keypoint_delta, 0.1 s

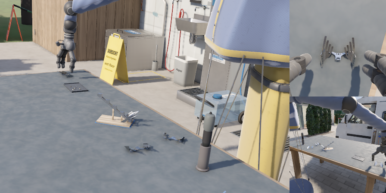R -435 601 2205, -6 99 -10, -65 4 76, 104, tips 0 -64 177, 15 62 178, -15 63 178. Base. Camera 657, 3 32 95, 100 -8 0

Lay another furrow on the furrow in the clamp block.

R500515499503501498496500504t500500500i500501500m500500500
